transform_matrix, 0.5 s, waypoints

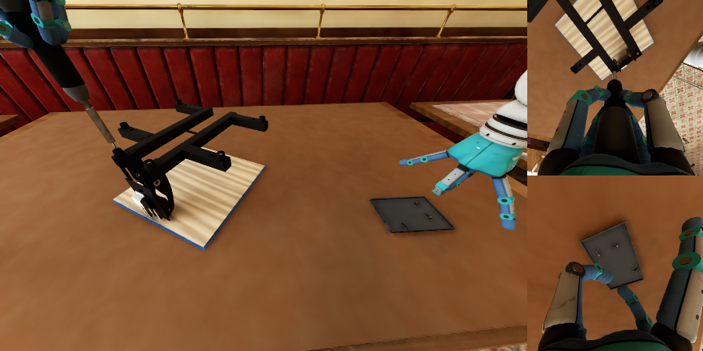R 485 -298 847, 0 7 -100, -61 79 6, 15, tips 0 -14 112, 96 0 108, 0 14 111, -92 0 112. L 377 354 1104, 1 -3 -100, -8 -100 3, 22, tips 0 17 122, 17 0 123, 0 -18 122, -18 0 123. Base. Head 12 42. Camera 158 18 1120, 73 16 -67, 21 -98 0
right matrix: -0.789 -0.614 -0.004 0.485 -0.613 0.787 0.069 -0.298 -0.039 0.057 -0.998 0.847; gripper: 0.015; thumb: 0.000 -0.014 0.112; index: 0.096 0.000 0.108; middle: 0.000 0.014 0.111; ring: -0.092 0.000 0.112
left matrix: 0.996 -0.085 0.014 0.377 -0.084 -0.996 -0.035 0.354 0.017 0.033 -0.999 1.104; gripper: 0.022; thumb: 0.000 0.017 0.122; index: 0.017 0.000 0.123; middle: 0.000 -0.018 0.122; ring: -0.018 0.000 0.123
base: 0.000 0.000 0.000
head: 0.211 0.733

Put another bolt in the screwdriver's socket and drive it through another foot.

right matrix: -0.960 -0.280 -0.007 0.496 -0.280 0.960 0.005 -0.311 0.005 0.007 -1.000 0.808; middle: 0.000 0.013 0.111; ring: -0.096 0.000 0.108
left matrix: 0.996 -0.084 0.015 0.377 -0.084 -0.996 -0.034 0.354 0.018 0.033 -0.999 1.106; gripper: 0.007; thumb: -0.001 -0.013 0.100; index: -0.023 -0.002 0.089; middle: -0.002 0.022 0.087; ring: 0.024 -0.002 0.086
head: 0.213 0.732
